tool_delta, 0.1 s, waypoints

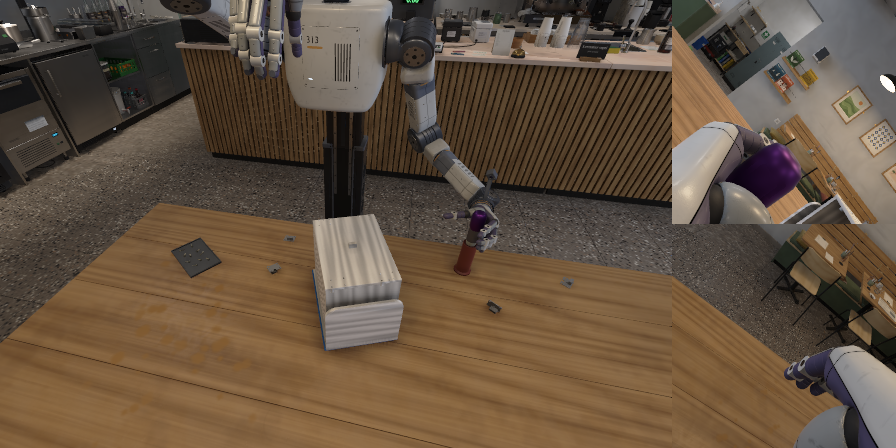R -74 107 518, 0 100 0, -22 0 -98, 96, tips 15 -12 123, 21 106 124, 4 106 125, -13 107 122, -28 104 102. L 326 534 667, -89 -11 -45, -46 10 88, 96, tips 15 12 123, 21 -104 125, 4 -107 126, -12 -107 122, -28 -103 103. Base. Camera 712, 0 62 79, 100 0 0

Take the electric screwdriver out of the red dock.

R500500500 L500500509499499500500t500500500i500498500m500500500r500500500l500498499 B500500500
